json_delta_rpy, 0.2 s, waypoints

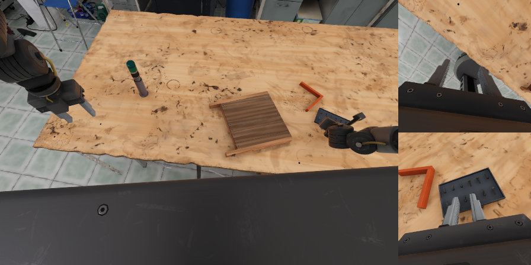R 456 -641 37, 58 -53 -62, -68 -74 0, 23. L 419 350 269, 0 0 -100, 26 -96 0, 60. Base. Camera 112 -4 729, 44 -3 -90, -6 -100 0

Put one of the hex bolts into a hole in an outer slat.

{"right": {"position": {"x": 1.8, "y": -3.2, "z": -3.2}, "rotation": {"roll": 0.0, "pitch": 0.0, "yaw": 0.5}, "grip": 0.10}, "left": {"position": {"x": 0.0, "y": 0.2, "z": -0.2}}}
